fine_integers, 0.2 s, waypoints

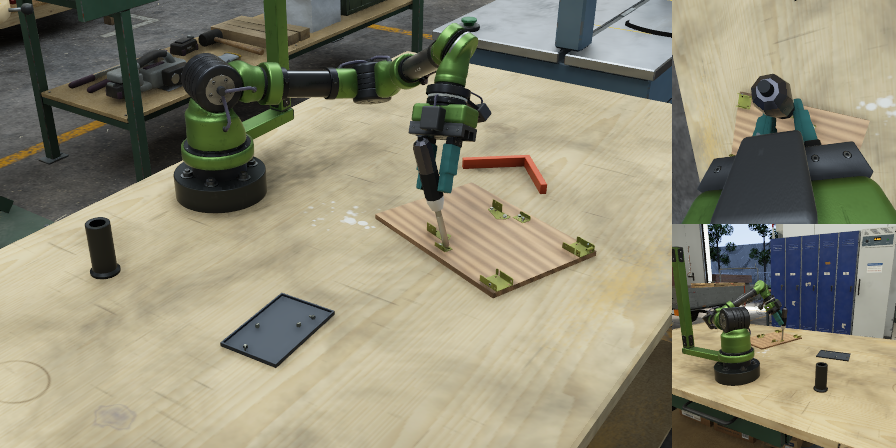R 438 31 887, 16 -50 -85, -98 -2 -17, 28. Camera 1064 -1059 1503, -53 70 -48, 80 59 -2
43779,3054,88663,19571,-20161,7105,2770

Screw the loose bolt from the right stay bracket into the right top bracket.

43754,3031,88723,19543,-20126,7104,0
